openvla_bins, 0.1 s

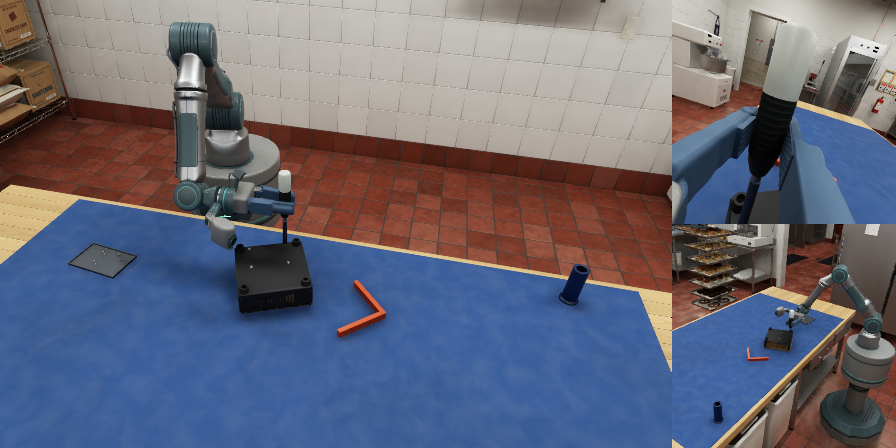R -114 -41 1194, 99 12 -7, -13 59 -80, 26. Base. Camera 884, 3 -81 -59

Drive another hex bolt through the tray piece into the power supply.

128 129 128 128 128 128 0 128 128 128
